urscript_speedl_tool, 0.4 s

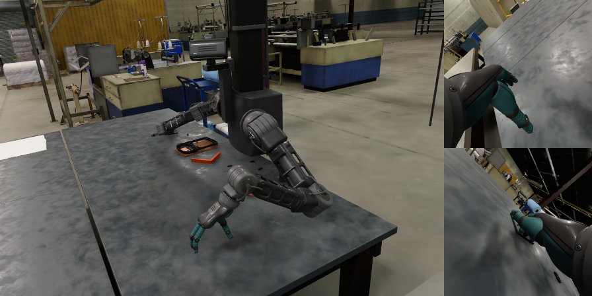R -443 785 2317, 18 87 45, -7 -45 89, 0, tips 65 96 80, 23 84 106, 5 89 113, -13 78 105. L -79 645 871, 0 100 0, 95 0 31, 96, tips 15 12 123, 21 -106 124, 4 -106 125, -13 -107 122. Base. Camera 772, -3 36 93, 100 8 0

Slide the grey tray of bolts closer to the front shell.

speedl(in_tool([0.000, -0.001, 0.000, 0.00, 0.00, 0.00]), a=5) # right
rq_move(255) # right
set_thumb([0.000, 0.000, 0.000]) # right
set_index([-0.001, -0.009, -0.005]) # right
set_middle([-0.002, -0.009, -0.005]) # right
set_ring([0.000, 0.000, 0.000]) # right
speedl(in_tool([0.000, 0.000, 0.000, 0.00, 0.00, 0.00]), a=5) # left
rq_move(0) # left
set_thumb([0.000, 0.000, 0.000]) # left
set_index([0.000, 0.000, 0.000]) # left
set_middle([0.000, 0.000, 0.000]) # left
set_ring([0.000, 0.000, 0.000]) # left
set_base([0.000, 0.000, 0.000])
